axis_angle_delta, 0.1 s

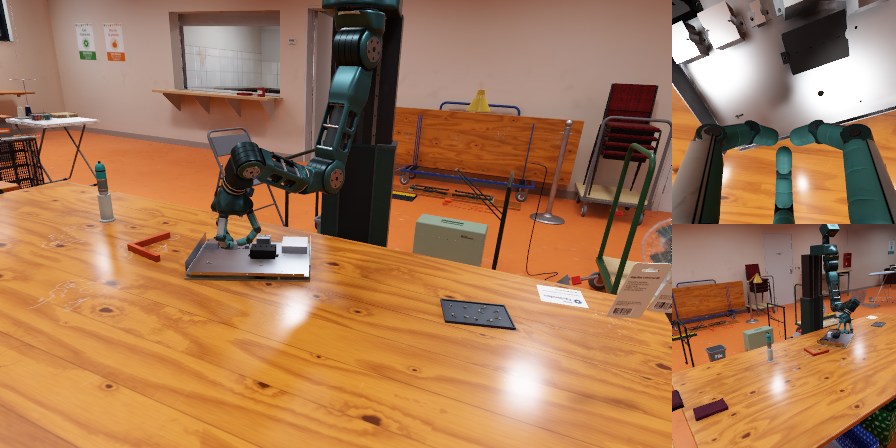R 355 -244 76, 0 -1 -100, 57 82 0, 15, tips 0 -16 136, 14 8 136, -13 8 136. Base. Camera 1263 180 494, -93 -17 -34, -19 98 5

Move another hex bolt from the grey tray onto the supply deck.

position: 0.6 5.6 0.0; rotation: 0.07 0.02 1.00 10.0; gripper: 1.6; thumb: 0.0 0.0 0.0; index: 0.0 0.0 0.0; middle: 0.0 0.0 0.0
base: 0.0 0.0 0.0
